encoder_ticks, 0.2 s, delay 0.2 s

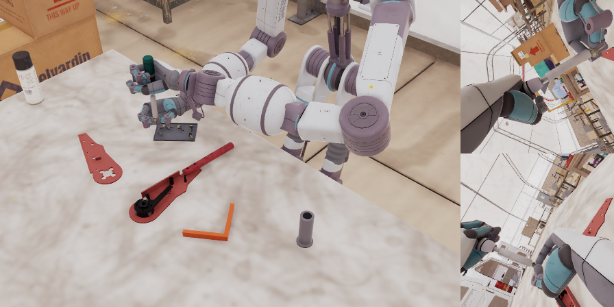R joints -5 15 -3 112 -22 2 133, 593 -201 947, 68 72 15, 73 -68 -5, 0, tips 25 48 133, 27 68 135, 9 55 88. L joints 75 29 -87 109 -48 -15 26, 661 -229 1122, 87 -48 1, 48 87 -9, 0, tips 47 -77 128, 30 -51 80, 8 -50 80. Torso joints 546. Base. Camera 1337 900 1970, -52 -54 -66, -70 71 -3
1989,2222,2013,3326,1794,2070,3566,0,25,48,133,27,68,135,9,55,88,2907,2373,1054,3283,1499,1872,2347,0,47,-77,128,30,-51,80,8,-50,80,546,0,0,2048

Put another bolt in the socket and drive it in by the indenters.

1989,2222,2013,3325,1794,2070,3566,0,25,54,130,28,61,131,9,55,87,2911,2375,1051,3286,1506,1869,2348,0,46,-80,126,31,-59,74,8,-50,78,546,0,0,2048
